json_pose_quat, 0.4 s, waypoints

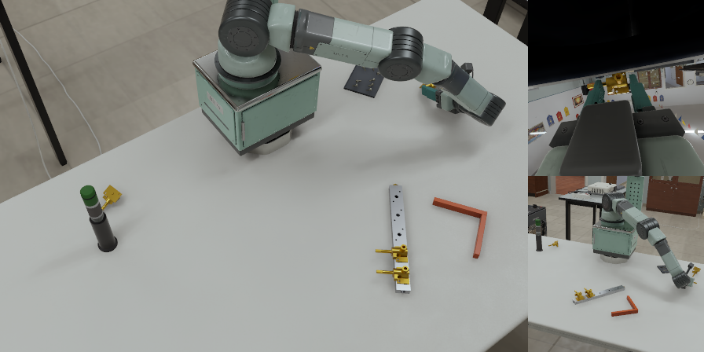R 178 498 23, -88 14 -44, -16 -99 1, 47. Camera 962 -648 1276, -50 35 -79, 57 82 0
{"arm": {"position": [0.178, 0.498, 0.023], "rotation": [0.041, -0.847, 0.072, 0.526], "gripper": 0.047}}

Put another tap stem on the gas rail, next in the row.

{"arm": {"position": [0.177, 0.498, 0.023], "rotation": [0.041, -0.847, 0.072, 0.525], "gripper": 0.007}}
